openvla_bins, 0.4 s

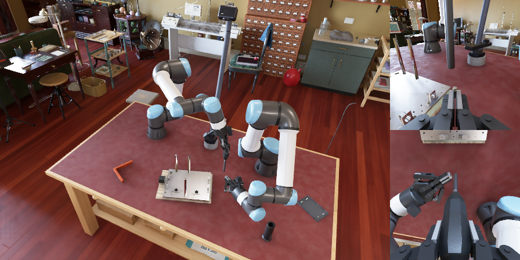R 168 91 1393, 32 77 55, 9 -60 79, 32. L 189 285 1493, -42 -45 79, 91 -22 36, 1. Camera 1252, 2 -79 -61

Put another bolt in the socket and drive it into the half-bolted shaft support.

128 128 128 128 128 128 66 120 117 135 131 130 127 0
